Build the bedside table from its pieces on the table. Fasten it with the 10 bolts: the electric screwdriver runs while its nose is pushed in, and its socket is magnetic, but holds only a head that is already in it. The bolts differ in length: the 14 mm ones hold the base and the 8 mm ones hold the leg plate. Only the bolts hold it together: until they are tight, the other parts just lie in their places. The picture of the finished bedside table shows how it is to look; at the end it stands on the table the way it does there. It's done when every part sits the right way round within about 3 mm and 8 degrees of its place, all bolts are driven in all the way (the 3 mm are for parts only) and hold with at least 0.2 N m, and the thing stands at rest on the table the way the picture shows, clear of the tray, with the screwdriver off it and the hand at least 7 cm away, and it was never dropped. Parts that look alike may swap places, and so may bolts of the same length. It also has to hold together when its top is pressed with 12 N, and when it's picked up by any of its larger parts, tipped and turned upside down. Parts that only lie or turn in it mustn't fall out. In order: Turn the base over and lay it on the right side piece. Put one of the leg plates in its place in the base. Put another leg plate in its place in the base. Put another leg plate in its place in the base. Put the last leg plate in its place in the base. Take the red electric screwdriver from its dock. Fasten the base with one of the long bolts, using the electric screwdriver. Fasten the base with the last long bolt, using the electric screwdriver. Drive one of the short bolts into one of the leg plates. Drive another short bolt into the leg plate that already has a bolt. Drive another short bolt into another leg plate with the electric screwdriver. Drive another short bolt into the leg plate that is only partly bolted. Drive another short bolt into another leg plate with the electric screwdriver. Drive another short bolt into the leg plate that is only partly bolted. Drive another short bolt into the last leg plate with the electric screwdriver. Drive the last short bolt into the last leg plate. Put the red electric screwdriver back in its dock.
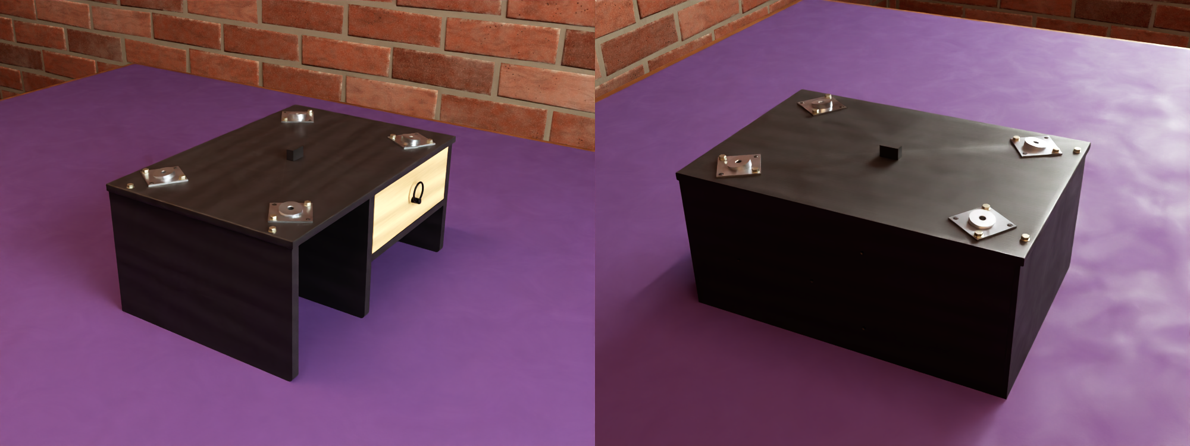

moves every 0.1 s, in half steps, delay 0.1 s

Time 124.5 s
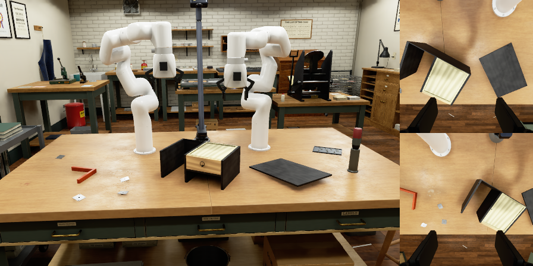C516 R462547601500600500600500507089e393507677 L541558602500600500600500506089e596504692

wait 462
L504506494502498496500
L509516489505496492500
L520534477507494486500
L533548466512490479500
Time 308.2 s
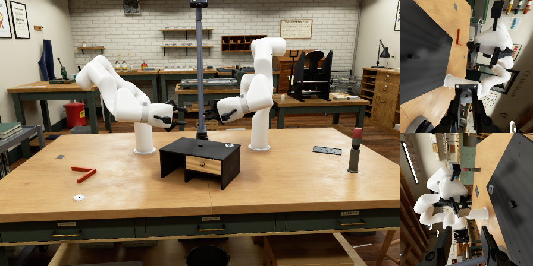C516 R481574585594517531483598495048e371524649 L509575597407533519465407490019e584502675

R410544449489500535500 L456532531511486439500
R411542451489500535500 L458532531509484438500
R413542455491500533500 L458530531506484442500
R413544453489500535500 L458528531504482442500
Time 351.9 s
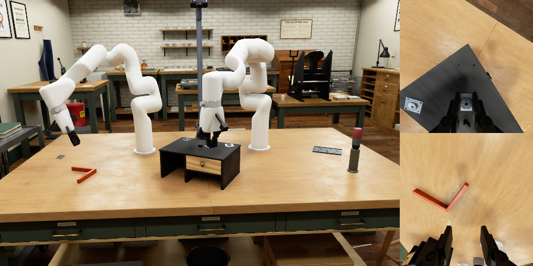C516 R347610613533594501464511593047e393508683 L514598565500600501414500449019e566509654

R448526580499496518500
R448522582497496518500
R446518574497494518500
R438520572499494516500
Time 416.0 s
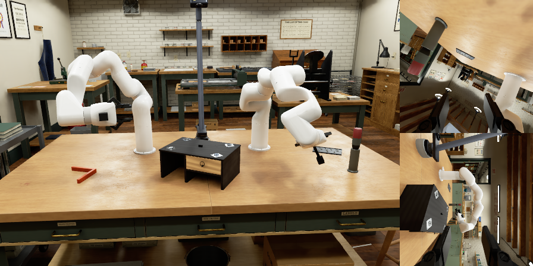C516 R423569588595500533500400500051e376517658 L629601579542531585413541528058e587539617

L603526496535508517500
L601528495535508517500
L601526495535506517500
L592524501531504516500
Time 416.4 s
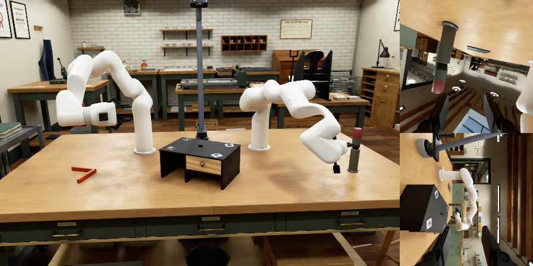C516 R423569588595500533500400500051e376517658 L651605578544514589411520541058e595556611

L582524508527504514500
L567516513519504509500
L545512519512504505500
L526504522
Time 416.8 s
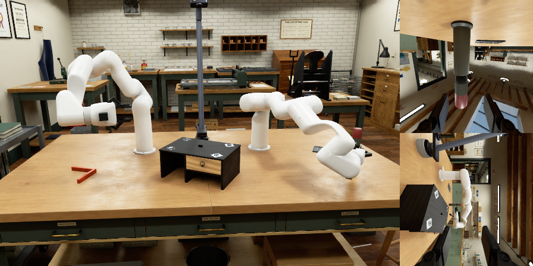C516 R423569588595500533500400500051e376517658 L670611580545501589411500545058e603572610

L513502517502502500500
L503502510
L500500504
hold
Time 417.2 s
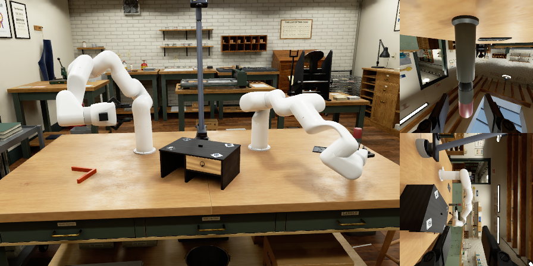C516 R423569588595500533500400500051e376517658 L673611584545499589411499545058e603568610

hold
hold
hold
hold
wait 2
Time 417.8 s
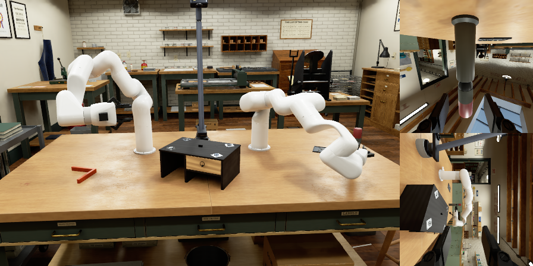C516 R423569588595500533500400500051e376517658 L673611584546499589411500546058e603567610

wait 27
L504500504498500500500
L505500508498500502500
L511500517498500502500
L512502523496500502500
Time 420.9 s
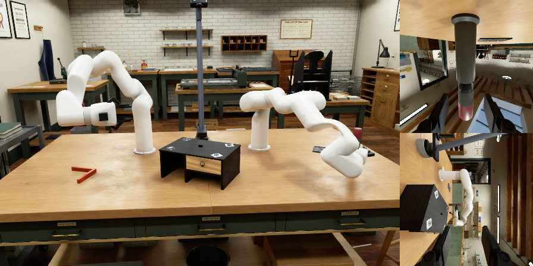C516 R423569588595500533500400500051e376517658 L673611585546500589411499546058e603566610

L518502529496500502500
L518500531
L516502533
L514500531
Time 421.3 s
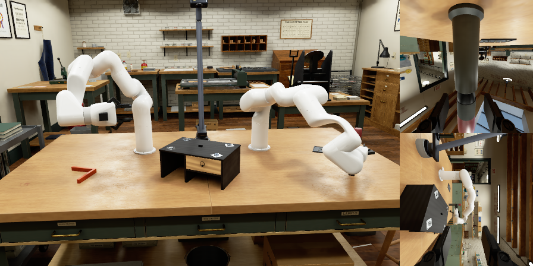C516 R423569588595500533500400500051e376517658 L678611593546502589411500546058e605556613

L511500519
L507500513
L504500506
hold
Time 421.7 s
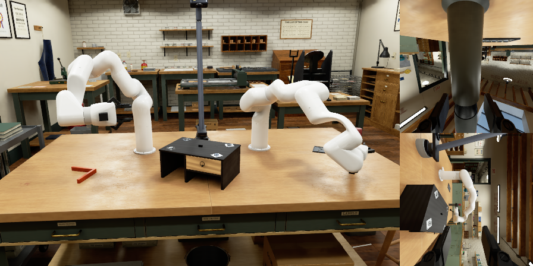C516 R423569588595500533500400500051e376517658 L679611596546503589411500546058e605553614

hold
L500500500500500500460
L500500500500500500460
L500500500500500500460
L500500500500500500460
